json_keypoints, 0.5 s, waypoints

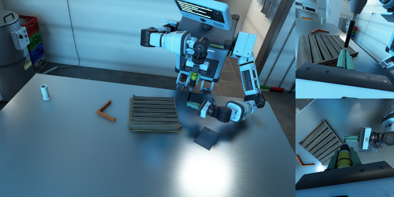R 453 26 277, 0 0 -100, 0 100 0, 32. L 452 37 114, -20 -97 -15, -98 20 0, 2. Base. Camera 1493 109 937, -74 -24 -63, -36 93 7
{"right": {"points": [453.7, 26.3, 397.4, 453.2, 0.1, 277.4, 453.1, 52.2, 277.3]}, "left": {"points": [476.6, 152.7, 131.4, 441.7, 38.8, 113.5, 463.0, 34.4, 113.5]}, "base": [0.0, 0.0, 0.000]}

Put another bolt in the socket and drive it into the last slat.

{"right": {"points": [453.6, 28.6, 392.9, 453.1, 11.0, 272.9, 453.0, 45.6, 272.9]}, "left": {"points": [476.5, 152.8, 131.4, 441.2, 38.9, 113.5, 463.4, 34.3, 113.5]}, "base": [0.1, -0.2, 0.000]}
